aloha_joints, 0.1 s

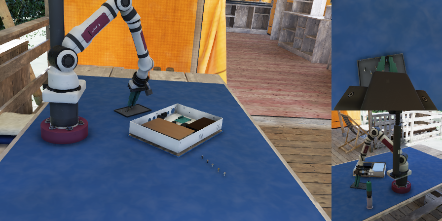R joints -37 43 114 49 38 -145, 235 317 25, -23 40 -88, 87 48 -1, 10. Camera 283 -1167 557, 7 93 -35, 100 -5 8
[-0.642, 0.758, 1.992, 0.863, 0.661, -2.528, 0.12]

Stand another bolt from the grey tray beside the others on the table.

[-0.635, 0.783, 1.959, 0.810, 0.693, -2.568, 0.12]
